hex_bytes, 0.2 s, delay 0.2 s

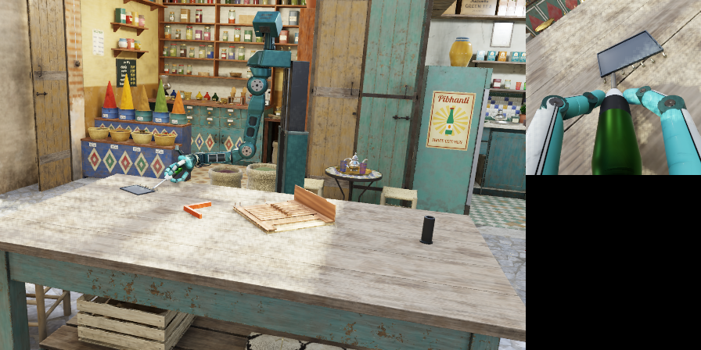R -434 549 2179, -58 45 -68, -22 72 66, 26, tips 0 -20 151, 19 11 151, -18 11 151. Base. Camera 605, 1 23 97, 100 -5 0

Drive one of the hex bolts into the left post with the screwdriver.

7E4825798800800800ECB800800800800800800800800800800800800
